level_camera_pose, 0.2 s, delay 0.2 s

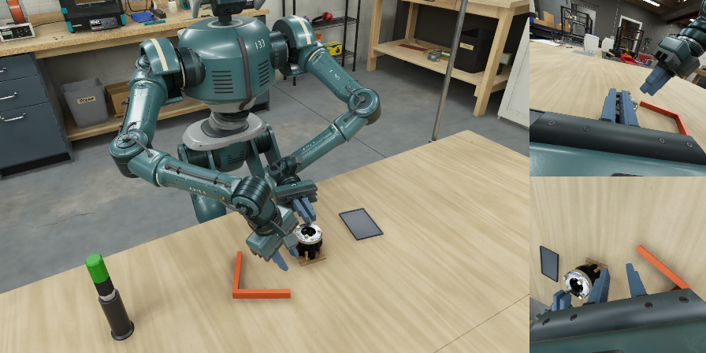R 22 640 617, 33 94 11, -63 30 -71, 30. L 81 625 742, 30 1 -96, -96 0 -30, 8. Base. Camera 721, -3 56 83, 100 5 0
R505660404533594511437530429030 L520656436530501404404500470008 B500500500

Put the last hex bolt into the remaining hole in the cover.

L520657436530501404404500470004
